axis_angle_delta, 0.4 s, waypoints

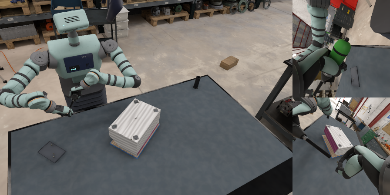R 492 -158 297, -18 7 -98, 36 93 0, 0, tips 15 34 90, 16 45 91, 5 38 52. L 327 -95 250, 26 -30 -92, 38 91 -19, 0, tips 13 -35 102, 18 -40 104, 4 -37 101. Base. Camera 1314 -112 1151, -64 34 -69, 42 90 5

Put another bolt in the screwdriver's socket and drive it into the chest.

right position: -1.3 0.5 0.0; rotation: 0.45 0.85 0.26 0.3; thumb: 0.1 0.4 -0.3; index: 0.1 -0.4 -0.2; middle: 0.0 0.0 0.0
left position: 0.0 0.0 0.1; thumb: 0.6 -1.9 -0.9; index: -0.2 1.9 -1.0; middle: 0.0 0.1 -0.1
base: 0.0 0.0 0.0
